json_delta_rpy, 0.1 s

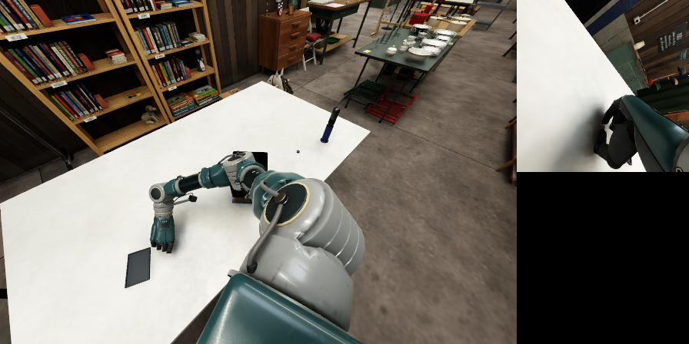R 491 -85 -2, 20 34 -92, -73 68 10, 4, tips 17 34 105, 18 61 108, 6 43 74, -10 40 66, -22 39 59. Base. Head -64 52. Camera 86 -71 714, 27 -55 -79, -90 -44 0

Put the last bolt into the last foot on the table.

{"arm": {"grip": 0.00, "thumb": {"thumb_x": -0.7, "thumb_y": 4.5, "thumb_z": 0.1}, "index": {"index_x": 0.0, "index_y": -4.8, "index_z": 0.1}}}
